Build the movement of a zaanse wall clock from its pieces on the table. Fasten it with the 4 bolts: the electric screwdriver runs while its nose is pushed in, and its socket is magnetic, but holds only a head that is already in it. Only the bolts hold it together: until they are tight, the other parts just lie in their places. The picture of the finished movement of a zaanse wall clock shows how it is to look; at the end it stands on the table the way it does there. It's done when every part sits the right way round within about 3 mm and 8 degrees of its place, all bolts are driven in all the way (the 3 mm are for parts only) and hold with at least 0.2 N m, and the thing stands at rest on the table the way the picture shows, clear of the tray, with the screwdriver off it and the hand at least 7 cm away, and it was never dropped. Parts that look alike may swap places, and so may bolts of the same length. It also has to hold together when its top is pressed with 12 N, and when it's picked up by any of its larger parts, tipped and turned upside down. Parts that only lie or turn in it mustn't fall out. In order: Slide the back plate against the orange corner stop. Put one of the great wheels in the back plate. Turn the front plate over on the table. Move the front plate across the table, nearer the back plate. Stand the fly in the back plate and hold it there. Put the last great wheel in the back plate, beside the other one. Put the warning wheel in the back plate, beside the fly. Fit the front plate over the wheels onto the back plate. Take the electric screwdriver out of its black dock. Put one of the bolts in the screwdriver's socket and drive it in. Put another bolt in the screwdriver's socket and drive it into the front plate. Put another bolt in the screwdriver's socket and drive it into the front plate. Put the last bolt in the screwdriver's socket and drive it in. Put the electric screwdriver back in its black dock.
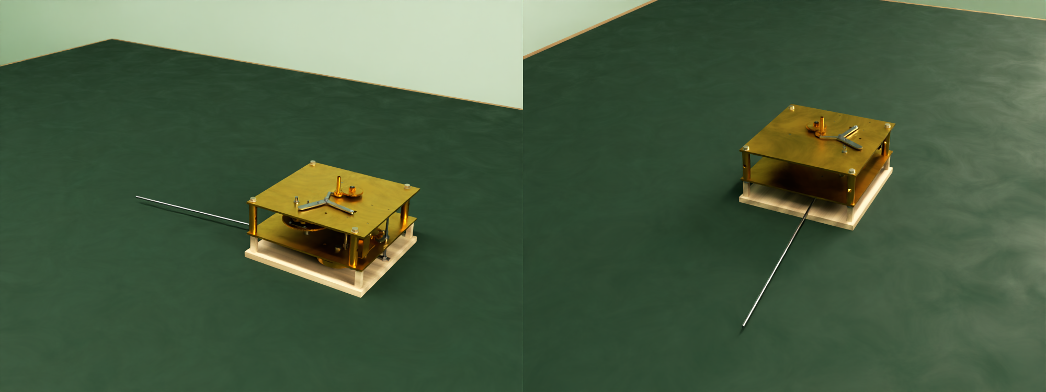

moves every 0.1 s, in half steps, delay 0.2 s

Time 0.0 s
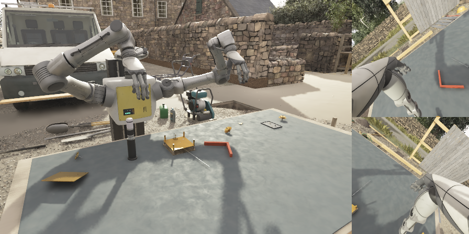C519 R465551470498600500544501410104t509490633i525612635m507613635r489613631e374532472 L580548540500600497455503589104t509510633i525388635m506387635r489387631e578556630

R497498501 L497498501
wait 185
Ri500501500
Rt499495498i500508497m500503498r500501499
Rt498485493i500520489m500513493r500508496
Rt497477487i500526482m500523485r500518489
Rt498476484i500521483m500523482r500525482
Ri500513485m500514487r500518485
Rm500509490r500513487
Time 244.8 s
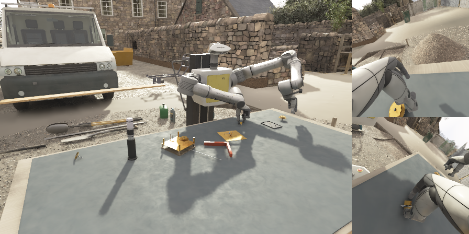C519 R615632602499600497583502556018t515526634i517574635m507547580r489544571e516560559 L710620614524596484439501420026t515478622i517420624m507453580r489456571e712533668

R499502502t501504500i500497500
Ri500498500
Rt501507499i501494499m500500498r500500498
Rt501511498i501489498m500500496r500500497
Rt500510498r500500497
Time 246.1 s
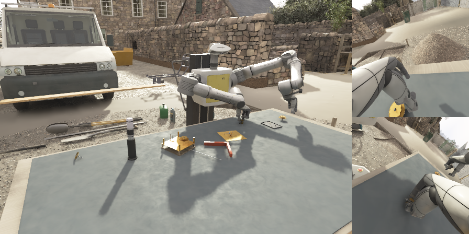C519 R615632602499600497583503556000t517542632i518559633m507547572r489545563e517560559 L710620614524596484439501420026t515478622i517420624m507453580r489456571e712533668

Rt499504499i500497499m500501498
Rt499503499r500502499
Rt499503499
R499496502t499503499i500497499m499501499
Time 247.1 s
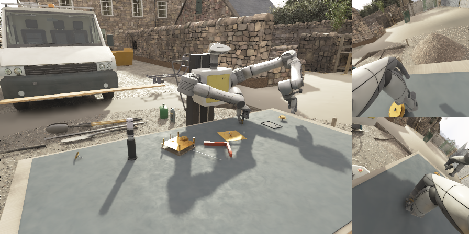C519 R615632602499600497583503556000t518543632i518558633m507549568r489547560e517559559 L710620614524596484439501420026t515478622i517420624m507453580r489456571e712533668

Rt499504499
Rt499504499i501496499
Rt499504499i501495499
Rt500503499i501497499
Rt500501500i500499500
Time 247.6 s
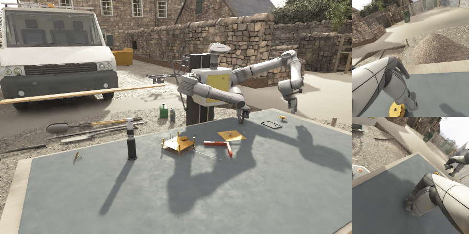C519 R615632602499600497583503556000t518544632i518558633m507549567r489547560e517559559 L710620614524596484439501420026t515478622i517420624m507453580r489456571e712533668

Rt500500499i500501500
Rt500499500i499501500
Rt500499500
Rt500499500i500501500
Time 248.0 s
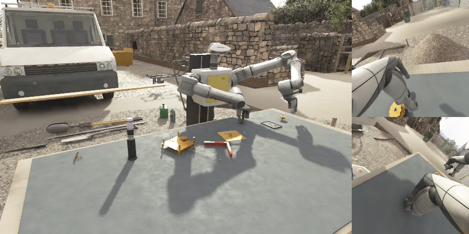C519 R615632602499600497583503556000t517543633i518559634m507549567r489547560e517559559 L710620614524596484439501420026t515478622i517420624m507453580r489456571e712533668

Rt500498500i500502500
hold
Rt499496501i499503501m500500502r500498503
Rt499495501i499505501m500497505r500499505
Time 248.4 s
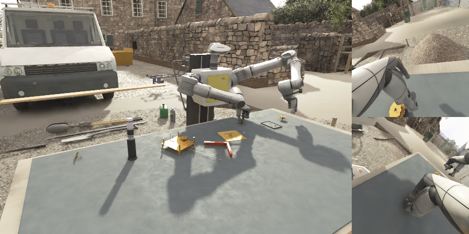C519 R615632602499600497583503556000t517541632i518560634m507549567r489547560e517559559 L710620614524596484439501420026t515478622i517420624m507453580r489456571e712533668

Rt499494501i499505501m500498509r500499506
Rt499496501i499504501m500499505r500499506
Ri499504501m500500503e503496499
R499498502497500498500m500500502r500498503
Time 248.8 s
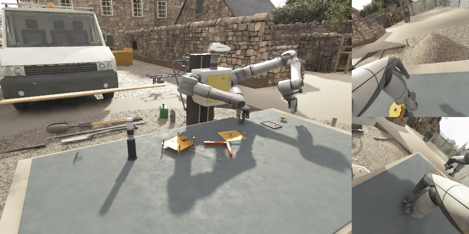C519 R615632602499600497583503556003t516536633i517565635m507547572r489546565e517559559 L710620614524596484439501420026t515478622i517420624m507453580r489456571e712533668

R499496504492500494500
R498494506485500490500m500500502
R497490508481500485500m500500502
R496490507478500483500m500500502r500500501
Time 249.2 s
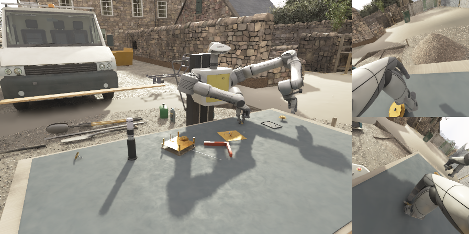C519 R615632603501600494583503556007t516534634i517568635m507547576r489544570e517557559 L710620614524596484439501420026t515478622i517420624m507453580r489456571e712533668

R496490507475500483500t500499500i500499500m500500502
R496490507477500485500m500501502
R496492507478500486500r500500501
R497494505487500491500
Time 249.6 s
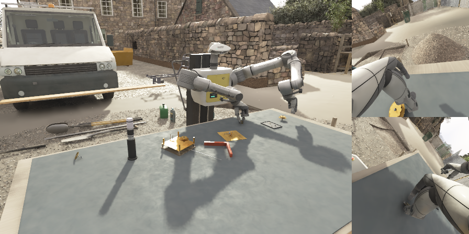C519 R615630603512597479583502555007t516534634i516569636m507546578r489543571e516549560 L710619614524596484439501420026t515478622i517420624m507453580r489456571e712533668

hold
hold
hold
hold
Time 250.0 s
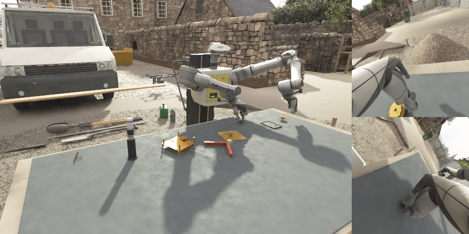C519 R615629603519593469583501555008t516533634i517568636m507547580r489543571e516546561 L710620614524596484439501420026t515478622i517420624m507453580r489456571e712533668

hold
Rt500502500i500496500
Rt501504500i501495500
Ri501494500
Rt501504500i501494500
Rt500504500i500495500
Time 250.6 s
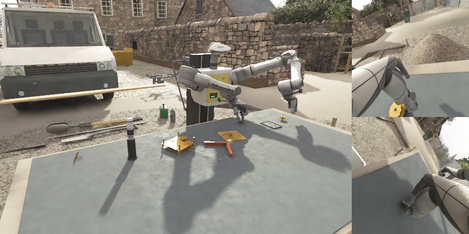C519 R615629603518593469583502555004t516535634i517564636m507547580r489543571e516546561 L710620614524596484439501420026t515478622i517420624m507453580r489456571e712533668

Ri500494500
Rt501504500i501495499
Rt501504500i501496499
Rt500501500
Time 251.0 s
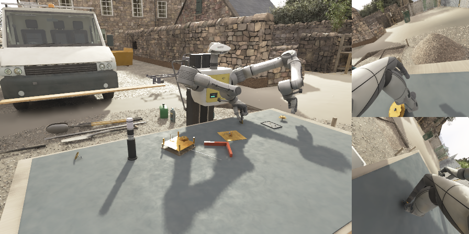C519 R615629603518593469583502555000t517539634i517558636m507547580r489543571e516546561 L710620614524596484439501420026t515478622i517420624m507453580r489456571e712533668

Rt500504498i501494498m500500499r500500499
Rt500508497i501489497m500500496r500500497
Rt501510496i502488496
Rt501510497m500500497r500500497
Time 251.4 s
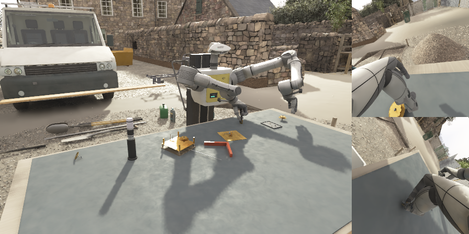C519 R615629603518593469583502555000t517541634i518555635m507547579r489543571e516546561 L710620614524596484439501420026t515478622i517420624m507453580r489456571e712533668

Rt501511496m500500497r500500497
Rt501510497m500500497r500500497
Rt501510497m500500497r500500497
Rt501510497m500500497r500501497
